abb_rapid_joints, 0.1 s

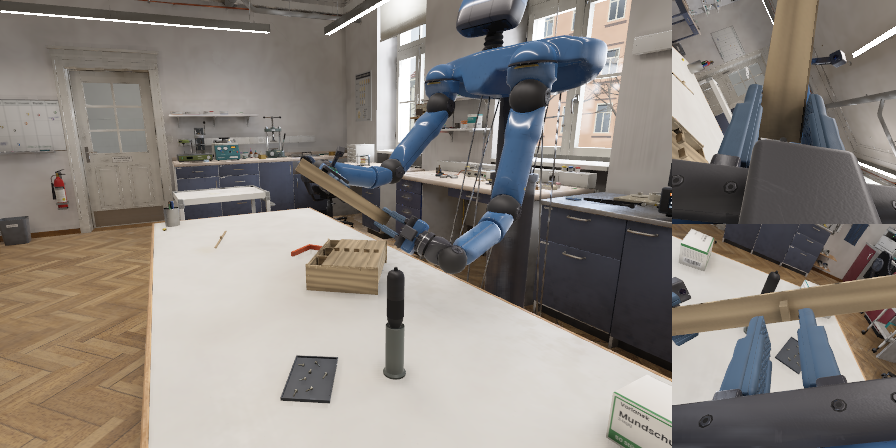R joints -10 42 60 80 -73 68, 693 109 346, 15 98 -11, 81 -6 58, 26. L joints 21 15 66 116 -83 -38, 600 196 256, 48 -78 41, -56 8 83, 36. Torso joints 687. Base. Camera 1172 1149 501, -40 -89 -23, -91 41 -2
T_ROB_R: MoveAbsJ [-10.2,41.6,59.9,79.6,-72.7,68.4], vmax, fine, tool0;
T_ROB_R: g_MoveTo 25.6;
T_ROB_L: MoveAbsJ [20.5,15.1,66.3,115.5,-83.1,-38.1], vmax, fine, tool0;
T_ROB_L: g_MoveTo 35.8;
Set_torso [687.1];
Set_base [0.0,0.0,0.0];

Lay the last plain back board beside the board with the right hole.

T_ROB_R: MoveAbsJ [-10.3,41.7,59.6,79.8,-72.6,68.1], vmax, fine, tool0;
T_ROB_L: MoveAbsJ [18.5,14.0,64.9,121.1,-83.7,-39.1], vmax, fine, tool0;
T_ROB_L: g_MoveTo 0.0;
Set_base [-0.1,0.0,0.0];
